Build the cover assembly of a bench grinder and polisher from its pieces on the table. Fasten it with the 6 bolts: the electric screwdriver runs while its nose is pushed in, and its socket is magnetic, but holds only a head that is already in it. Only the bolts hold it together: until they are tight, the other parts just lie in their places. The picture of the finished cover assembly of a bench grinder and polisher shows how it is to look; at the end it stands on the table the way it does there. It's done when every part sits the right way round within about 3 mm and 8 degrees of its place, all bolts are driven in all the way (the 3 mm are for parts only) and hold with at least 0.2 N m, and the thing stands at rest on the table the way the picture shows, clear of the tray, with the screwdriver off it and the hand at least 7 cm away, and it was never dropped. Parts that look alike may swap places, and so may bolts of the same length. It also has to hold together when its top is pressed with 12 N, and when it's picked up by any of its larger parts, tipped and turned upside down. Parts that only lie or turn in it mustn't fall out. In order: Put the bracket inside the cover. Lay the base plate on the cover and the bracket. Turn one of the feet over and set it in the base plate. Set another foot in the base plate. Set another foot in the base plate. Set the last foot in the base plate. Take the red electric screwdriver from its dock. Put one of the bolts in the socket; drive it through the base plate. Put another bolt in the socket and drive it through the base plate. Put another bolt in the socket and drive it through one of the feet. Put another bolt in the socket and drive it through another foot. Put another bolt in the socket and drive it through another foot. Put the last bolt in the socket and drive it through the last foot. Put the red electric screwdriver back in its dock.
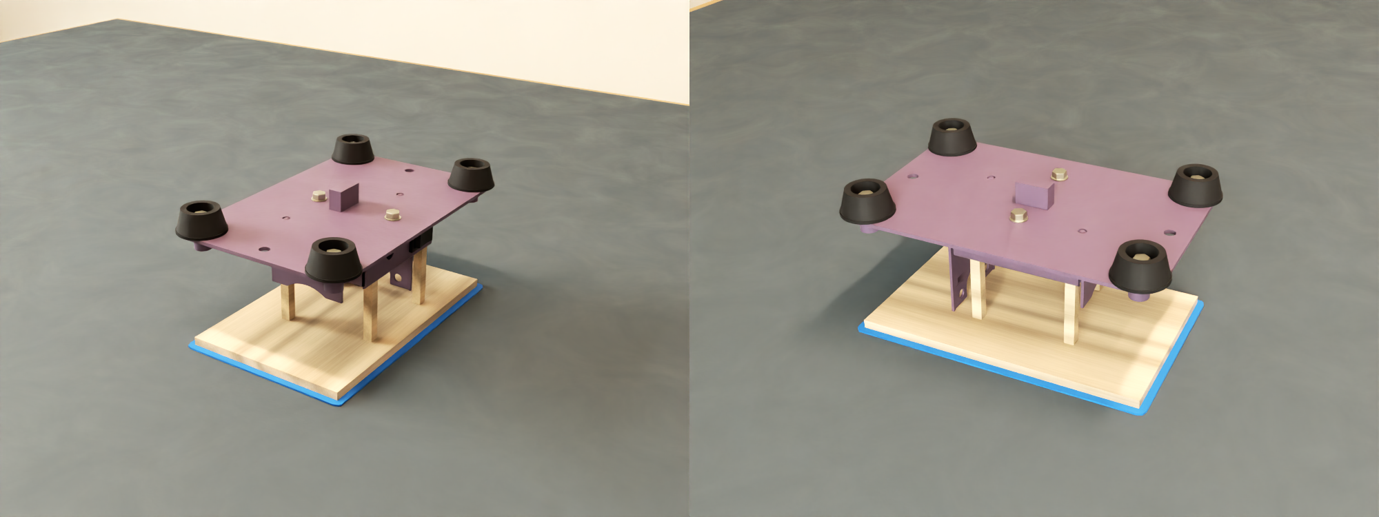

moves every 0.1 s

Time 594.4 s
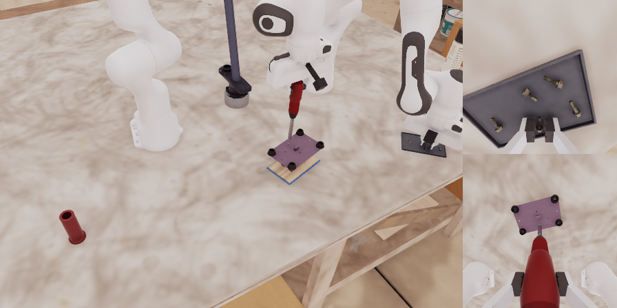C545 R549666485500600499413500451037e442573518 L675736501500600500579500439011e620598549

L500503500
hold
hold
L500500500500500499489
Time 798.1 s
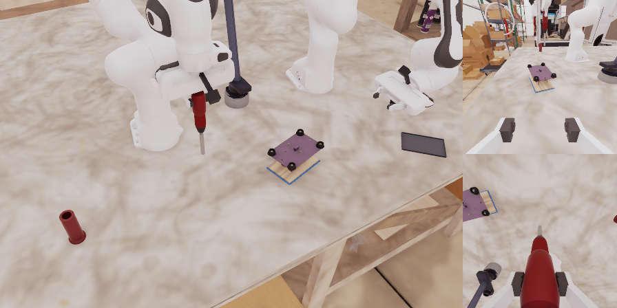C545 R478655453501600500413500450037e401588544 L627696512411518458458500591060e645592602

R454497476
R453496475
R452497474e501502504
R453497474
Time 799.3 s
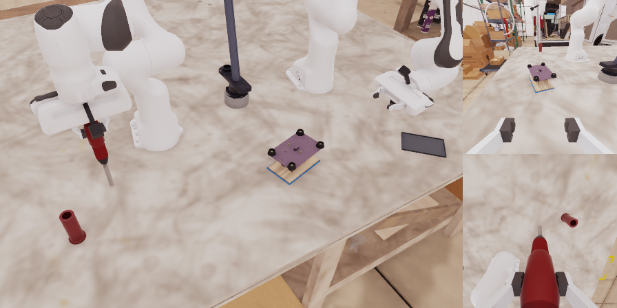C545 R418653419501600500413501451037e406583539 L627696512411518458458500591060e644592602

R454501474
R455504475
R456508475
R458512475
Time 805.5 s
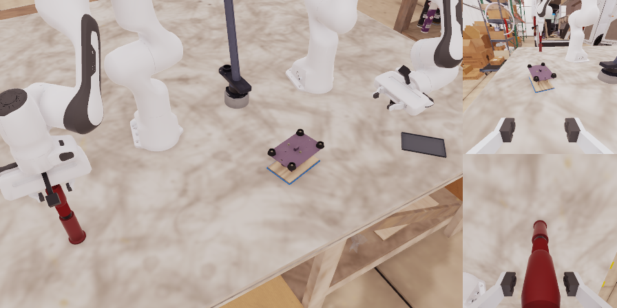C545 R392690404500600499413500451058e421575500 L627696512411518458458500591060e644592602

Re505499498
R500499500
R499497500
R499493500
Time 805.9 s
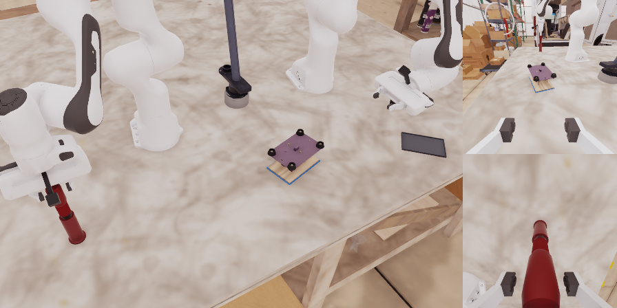C545 R392689404500600499413500451058e422575500 L627696512411518458458500591060e644592602

R500488500
R500484500
R500482500
R501478500
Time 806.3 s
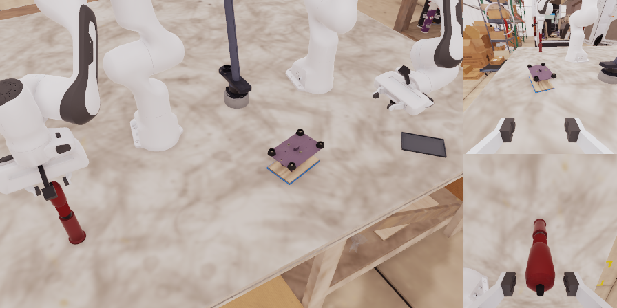C545 R392683404500600499413500451058e418575505 L627696512411518458458500591060e645592602

R501472500
R501468500
R500468500
R500474500
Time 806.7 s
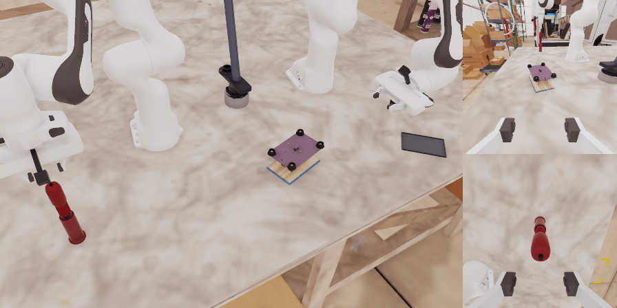C545 R392669404500600499413499451058e414576514 L627696512411518458458500591060e645592602

R500483500
R500492500
R500497500
hold
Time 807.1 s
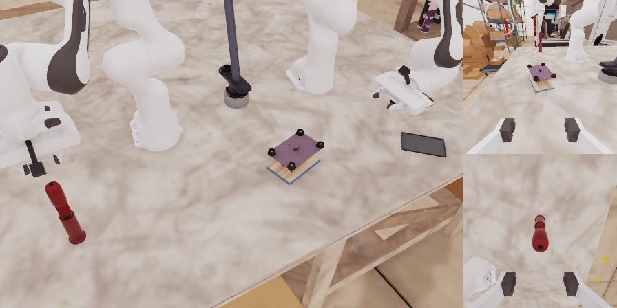C545 R392665404500600499413500451058e414576516 L627696512411518458458500591060e644592602

hold
hold
hold
hold
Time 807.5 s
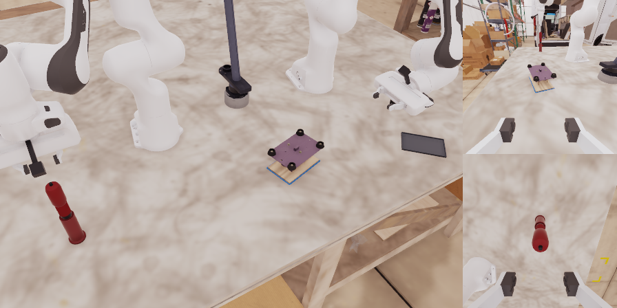C545 R392665404500600499413500451058e414576516 L627696512411518458458500591060e644592602

hold
hold
hold
hold
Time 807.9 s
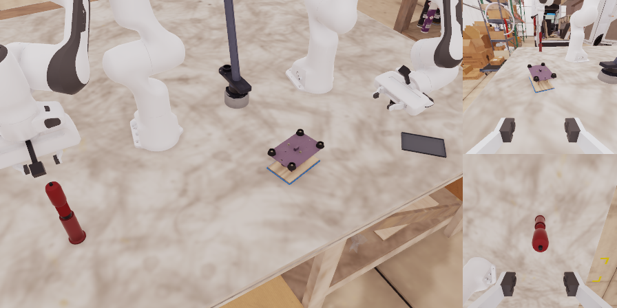C545 R392665404500600499413500451058e414576516 L627696512411518458458500591060e644592602

done
